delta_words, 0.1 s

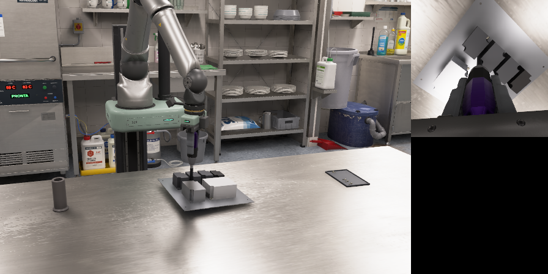R -35 435 1313, -3 100 1, 35 0 94, 31. Base. Camera 595, 0 29 96, 100 -2 0

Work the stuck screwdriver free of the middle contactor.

R right 1 up 9 tipnear 1 tipright 1 close 10 B500500500
